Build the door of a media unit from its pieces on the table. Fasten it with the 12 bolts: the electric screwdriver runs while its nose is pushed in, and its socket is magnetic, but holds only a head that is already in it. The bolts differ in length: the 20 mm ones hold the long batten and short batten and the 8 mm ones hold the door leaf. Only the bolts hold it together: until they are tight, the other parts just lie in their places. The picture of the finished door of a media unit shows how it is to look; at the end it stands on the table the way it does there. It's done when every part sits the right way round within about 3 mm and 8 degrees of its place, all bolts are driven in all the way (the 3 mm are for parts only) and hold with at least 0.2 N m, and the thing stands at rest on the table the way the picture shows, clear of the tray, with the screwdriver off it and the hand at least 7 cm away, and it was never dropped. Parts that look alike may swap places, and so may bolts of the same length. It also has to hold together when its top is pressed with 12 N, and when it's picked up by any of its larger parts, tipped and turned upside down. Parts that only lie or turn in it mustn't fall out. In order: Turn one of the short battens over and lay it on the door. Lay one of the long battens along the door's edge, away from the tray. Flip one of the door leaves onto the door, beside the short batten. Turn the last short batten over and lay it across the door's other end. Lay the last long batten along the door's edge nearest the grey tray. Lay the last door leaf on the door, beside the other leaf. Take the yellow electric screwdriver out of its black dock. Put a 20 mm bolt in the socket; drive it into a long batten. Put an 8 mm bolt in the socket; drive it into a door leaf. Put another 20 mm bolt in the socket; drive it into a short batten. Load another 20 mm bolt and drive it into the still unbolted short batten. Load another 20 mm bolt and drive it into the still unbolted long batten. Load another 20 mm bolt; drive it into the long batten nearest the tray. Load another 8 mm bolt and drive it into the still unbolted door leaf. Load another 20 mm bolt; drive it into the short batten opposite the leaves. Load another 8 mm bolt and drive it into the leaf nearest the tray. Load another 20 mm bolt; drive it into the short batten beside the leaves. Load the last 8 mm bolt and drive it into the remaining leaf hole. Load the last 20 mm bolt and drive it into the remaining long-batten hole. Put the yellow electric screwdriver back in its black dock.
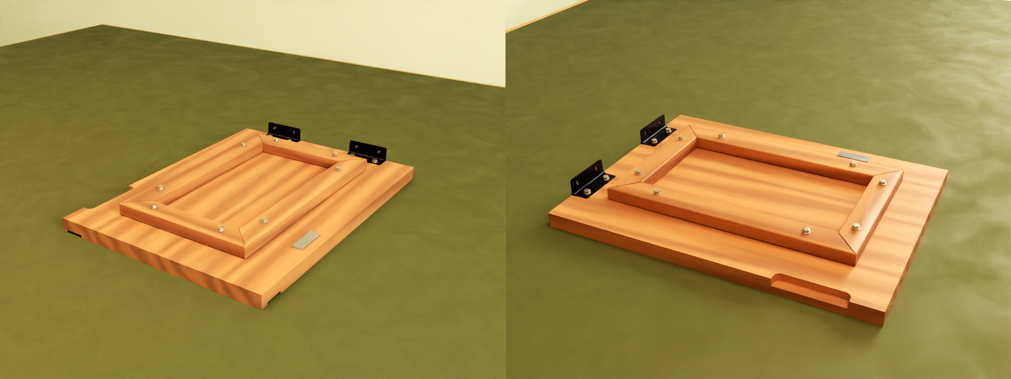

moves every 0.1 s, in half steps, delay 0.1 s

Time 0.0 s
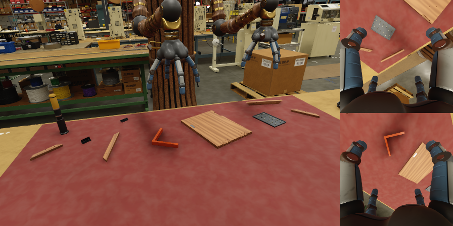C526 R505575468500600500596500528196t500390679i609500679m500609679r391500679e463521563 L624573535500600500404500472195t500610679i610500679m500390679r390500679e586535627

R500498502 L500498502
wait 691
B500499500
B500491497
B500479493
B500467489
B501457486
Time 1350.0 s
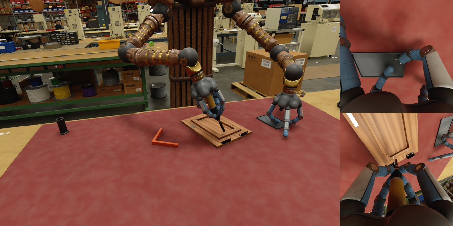C526 R551613468543590495573462443024t500479677i523500678m501523677r480502678e444553542 L649649496500600500593500463029t500524662i646500657m500476663r356500659e678576597

Rt499528481 L487506508t500504504e497498492
Rt499528481 L485506508
Rt499528481 L487506508
Rt499528481 L487506510t500504504
Rt499528481 L487502508t500501501
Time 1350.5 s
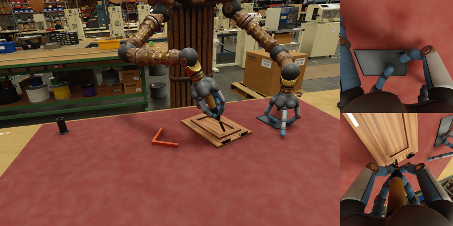C526 R551614468543590495573462443024t500479677i523500678m501523677r480502678e444553542 L646649497500600500593500463031t500526664i646500657m500476663r356500659e678577598

Rt499528481 L487500508
Rt499528481 L489500507
Rt499528481 L489498507t500499500
Rt499528481r534500477 L493496507
Rt499528481 L497494504t500499499
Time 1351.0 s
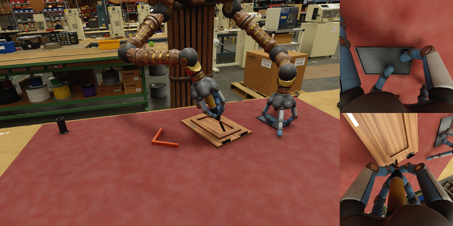C526 R551613468543590495573462443024t500479677i523500678m501523677r480502678e444553542 L643650499500600500593500463031t500527665i646500657m500476663r356500659e677578598

Rt499528481 L500486502t500499498
Rt499528481 L502476500
Rt499528481 L504464502
Rt499528481 L502452504
Rt499528481 L500444504
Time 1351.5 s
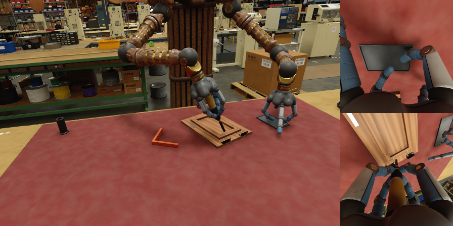C526 R551613468543590495573462443024t500479677i523500678m501523677r480502678e444553542 L643645499500600500593500463030t500525663i646500657m500476663r356500659e678576598

Rt499528481 L498440502
Rt499528481 L496450502
Rt499528481 L496466500
Rt499528481 L498480500
Rt499528481
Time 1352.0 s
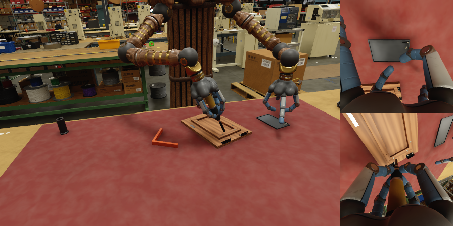C526 R551613468543590495573462443024t500479677i523500678m501523677r480502678e444553542 L642631499500600500593500463030t500525663i646500657m500476663r356500659e681572596

Rt499528481
Rt499528481
Rt499528481
Rt499528481
Rt499528481
Rt499528481
Rt499528481
Rt499528481
Rt499528481
Rt499528481
Rt499528481
Rt499528481
Rt499528481
Rt499527481
Rt499527481
Rt499528481
Rt499528481
Rt499528481
Rt499527481
Rt499527481
Rt499527481
Rt499528481
Rt499527481
Rt499527481
Rt499527481
Rt499527481
Rt499527481
Rt499527481i464501475
Rt499527481
Rt499527481 L500498502500504500500t500496500m500504500r498500498
Rt499527481 L502500500500512500500t500490500m500510500
Rt499527481 L504504498500522500500m500508500
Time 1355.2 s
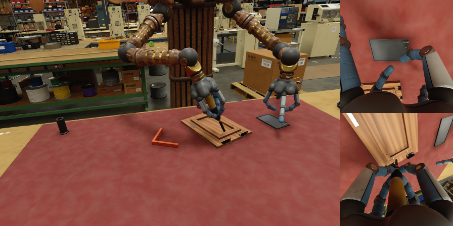C526 R551613468543590495573462443024t500479677i523501678m501523677r480502678e444553542 L642631499500600500592500461026t500523663i646500657m500477663r356500659e681572596

Rt499527481 L505508495500534500500t500496498i498500502m500506497r499500499
Rt499527482 L507510493500548500500t500491493i493500506m500515489r502500502e510476487
Rt499527482 L509512493500560500500t500486489i492500506m500521483r506500505
Rt499527482 L513512490498566500500t500487491i492500506m500520485r508500506
Rt499527481 L511514491498568500500t500493496i492500506m500511493r509500506
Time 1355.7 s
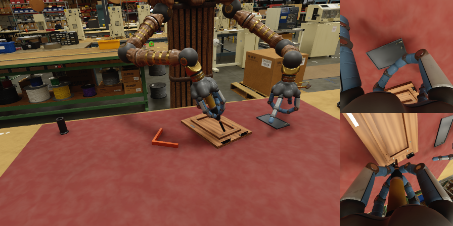C526 R551613468543590495573462443024t500479677i523501678m501523677r480502678e444553542 L645634497500600501567501426000t500509657i639500663m500494655r361500664e683567594

Rt499527481 L515514490498570500500t500494497i492500505m500510494r506500504
Rt499527482 L513516490500570500500t500495498i492500505m500508495r502500501
Rt499527482 L513514492500566500500t500496498i492500505m500506496
Rt499527482 L511510495498556500500t500504505i516500489m500493506r483500487e502478486
Rt499527482 L511508495498544500500r482500487
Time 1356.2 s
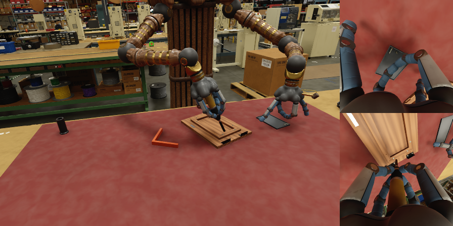C526 R551613468543590495573462443024t500479677i523501678m501523677r480502678e443553542 L648639494500600501509501400000t500509659i628500670m500494657r375500674e686562591

Rt499527482 L508504497498532500500r483500487
Rt499527482 L502504500500520500500r491500493
Rt499527482 L502500500500508500500r495500496
Rt499527482 Lr495500496
Rt499527482 Lr496500496
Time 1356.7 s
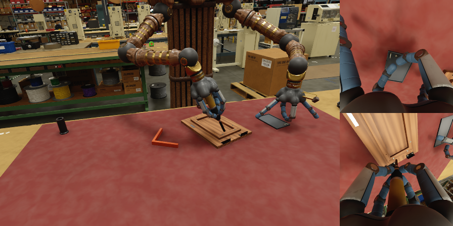C526 R551613468543590495573462443024t500479677i523501678m501523677r480502678e444553543 L650640492500600501487501401005t500513663i646500658m500488662r357500661e686559590

Rt499527482
Rt499527482
Rt499527482
Rt499527482
Rt499527482
Rt499527482
Rt499527482
Rt499527482
Rt499527482
Rt499527482
Rt499527482
Rt499527482
Rt499527482
Rt499527482
Rt499527482
Rt499527482
Rt499527482
Rt499527482
Rt499527482
Rt499527482
Rt499527482
Rt499527482
Rt499527482
Rt499527482
Rt499527482
Rt499527482
Rt499527482
Rt499527482
Rt499527482
Rt499527482
Rt499527482
Rt499527482
Rt499527482i463500475
Rt499527482
Rt499527482
Rt499527482
Rt499527482
Rt499527482
Rt499527482
Rt499527482
Rt499527482
Rt499527482
Rt499527482
Rt499527482
Rt499527482
Rt499527482
Rt499527482
Rt499527482
Rt498527482
Rt498527482
Rt498527482
Rt498527482
Rt498527482
Rt498527482
Rt498527482
Rt498527482
Rt498527482
Rt498527482
Rt498527482
Rt498527482
Rt498527482
Rt498527482
Rt498527482
Rt498527482
Rt498527482
Rt498527482
Rt498527482r534499477
Rt498527482
Rt498527482
Rt498527482
Rt498527482
Rt498527482
Rt498527482
Rt498527482
Rt498527482
Rt498527482
Rt498527482
Rt498527482r534500477
Rt498527482
Rt498527482
Rt498527482
Rt498527482
Rt498527482
Rt498527482
Rt498527482
Rt498527482
Rt498527482
Rt498527482
Rt498527482
Rt498527482
Rt498527482
Rt498527482
Rt498527482
Rt498527482
Rt498527482
Rt498527482
Rt498527482
Rt498527482
Rt498527482
Rt498527482
Rt498527482
Rt498527482
Rt498527482
Rt498526482
Rt498526482
Rt498527482i463501474
Rt498527482
Rt498526482
Rt498526482
Rt498526482
Rt498526482
Rt498526482
Rt498526482i463500474
Rt498526482
Rt498526482 L498502502
Rt498526482 L498508502500502500500
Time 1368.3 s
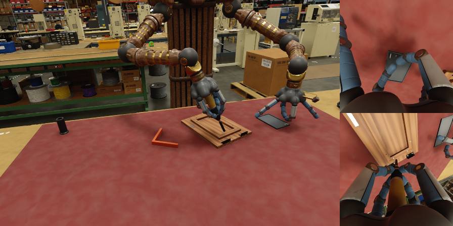C526 R551613468543590495573462443024t500479677i523500678m501523677r480502678e444553543 L650640492500600500487500401005t500513663i646500658m500488663r354500657e686559590

Rt498526482 L498518502500504500500
Rt498526482 L500528502498506500500
Rt498526482 L500532502498508500500
Rt498526482 L500528502500506500500
Rt498526482 L500518502
